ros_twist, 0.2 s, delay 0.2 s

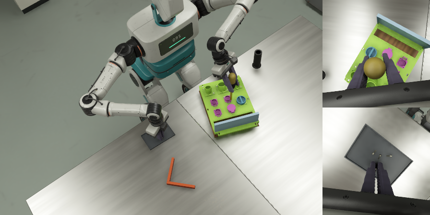R 393 -321 15, -3 -1 -100, -39 92 0, 6. L 482 71 175, 36 10 -93, 26 -97 0, 35. Base. Camera 1211 -631 1663, -49 21 -85, 58 80 -14

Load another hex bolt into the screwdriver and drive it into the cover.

right_twist: {linear: {x: -0.006, y: 0.011, z: 0.015}, angular: {x: 0.00, y: 0.00, z: 0.02}}
right_gripper: {position: 0.000}
left_twist: {linear: {x: 0.001, y: 0.000, z: -0.009}, angular: {x: 0.00, y: 0.00, z: 0.00}}
left_gripper: {position: 0.024}
cmd_vel: {linear: {x: 0.000, y: 0.000}, angular: {z: 0.00}}
